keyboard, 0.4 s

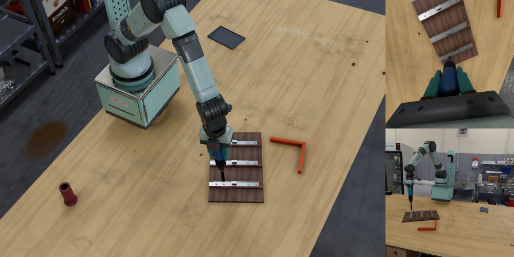R 7 1259 941, 7 100 2, 96 -7 -28, 36. Camera 1465, -5 77 64, 100 6 0

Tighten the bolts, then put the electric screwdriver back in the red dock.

> a12 f10 s1 k1 q4 j3 x10
